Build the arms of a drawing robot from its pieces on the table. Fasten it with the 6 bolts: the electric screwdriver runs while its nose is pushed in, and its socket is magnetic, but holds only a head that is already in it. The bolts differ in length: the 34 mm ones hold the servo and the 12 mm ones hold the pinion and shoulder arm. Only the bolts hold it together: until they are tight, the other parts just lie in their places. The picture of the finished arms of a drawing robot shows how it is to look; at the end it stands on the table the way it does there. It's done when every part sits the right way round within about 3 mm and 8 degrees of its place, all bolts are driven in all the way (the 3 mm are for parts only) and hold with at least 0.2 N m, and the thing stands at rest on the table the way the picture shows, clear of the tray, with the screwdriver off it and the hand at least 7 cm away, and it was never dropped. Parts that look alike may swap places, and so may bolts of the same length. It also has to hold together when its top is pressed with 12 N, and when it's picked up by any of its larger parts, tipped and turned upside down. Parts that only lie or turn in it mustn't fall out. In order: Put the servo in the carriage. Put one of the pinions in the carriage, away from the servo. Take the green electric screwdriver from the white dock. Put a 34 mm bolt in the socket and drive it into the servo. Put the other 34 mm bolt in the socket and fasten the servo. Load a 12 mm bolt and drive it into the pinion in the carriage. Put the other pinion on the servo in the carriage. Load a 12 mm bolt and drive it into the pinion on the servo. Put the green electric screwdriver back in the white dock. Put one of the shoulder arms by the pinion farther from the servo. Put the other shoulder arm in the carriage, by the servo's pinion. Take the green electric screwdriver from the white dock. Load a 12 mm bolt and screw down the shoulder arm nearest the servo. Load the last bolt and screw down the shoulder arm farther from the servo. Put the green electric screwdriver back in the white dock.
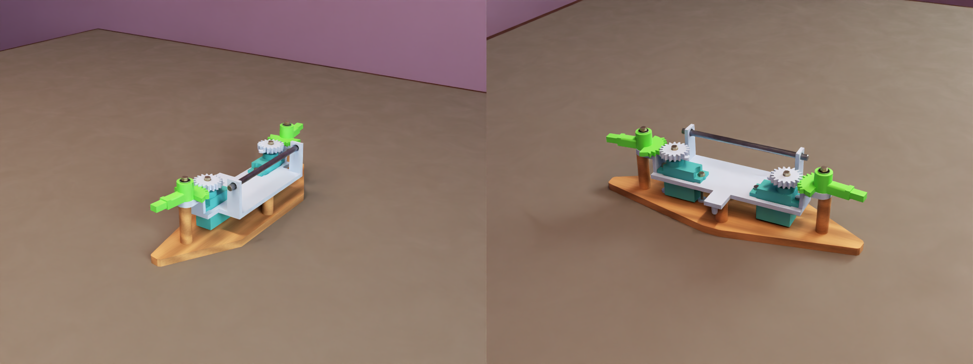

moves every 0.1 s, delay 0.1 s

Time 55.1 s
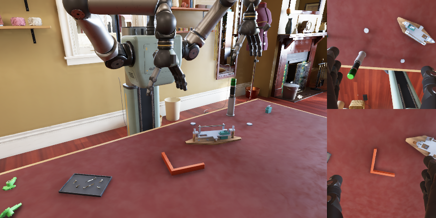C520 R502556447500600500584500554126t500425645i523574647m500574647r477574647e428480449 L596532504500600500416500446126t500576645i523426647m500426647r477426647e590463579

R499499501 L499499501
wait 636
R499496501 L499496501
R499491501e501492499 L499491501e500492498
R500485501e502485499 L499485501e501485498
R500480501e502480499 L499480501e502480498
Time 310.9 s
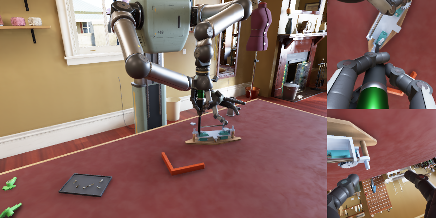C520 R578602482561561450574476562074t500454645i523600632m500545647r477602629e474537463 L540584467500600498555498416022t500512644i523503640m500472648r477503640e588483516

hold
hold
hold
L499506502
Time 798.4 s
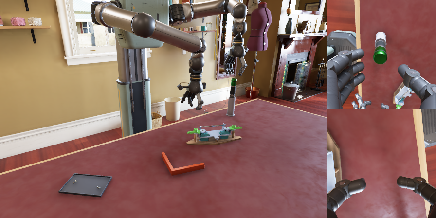C520 R539600510498600496465503594044t500468629i523602629m500530630r477597634e479498488 L601561550500600500554500416054t500536645i523464647m500464647r477465647e605468619

L500512500499500501500t500498500
L500519500t500495500i500503500m500503500r500503500e501504495
L499524499500500501500t500490498i500505499m500506499r500505499
L499527498499500501500t500486498i500508499m500508499r500508499
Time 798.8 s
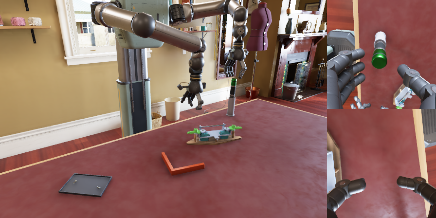C520 R539600510498600496465503594044t500468629i523602629m500530630r477597634e479498488 L601568549498600500554501416050t500534645i523466647m500466647r477467647e606470617

L498529499t500501501i500501500m500501500r500501500
L498530501i500500501m500499500
L497529501t500506501
L497528501r500499500e501517492
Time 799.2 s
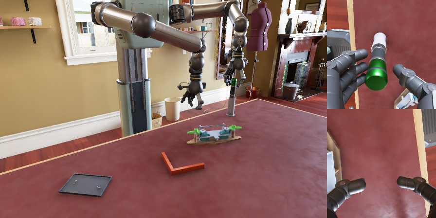C520 R539600510498600496465503594044t500468629i523602629m500530630r477597634e479498488 L601581549497600499554501416043t500531645i523469647m500469646r477470646e606475614

L498523501
L499515501
L499507500
hold
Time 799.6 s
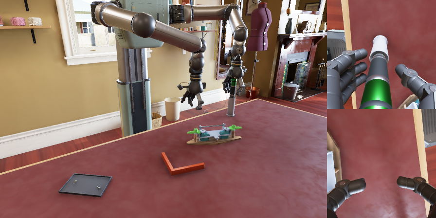C520 R539600510498600496465503594044t500468629i523602629m500530630r477597634e479498488 L601590549497600499554501416045t500532645i523469647m500469646r477469646e607480613

hold
hold
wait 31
Lt500499500i500501499m500501500r500501500
L499501500
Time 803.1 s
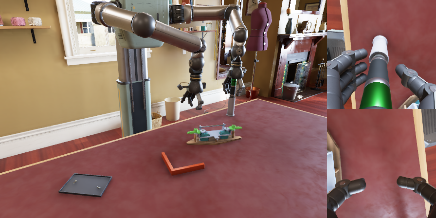C520 R539600510498600496465503594044t500468629i523602629m500530630r477597634e479498488 L601591549497600499554500416045t500532645i523470647m500469646r477469646e607480613

L499504500i500502500
L499504500t500498500i500501500
L499503500t500494499i500503500m500503500r500503500
Lt500489498i500505499m500505499r500505499
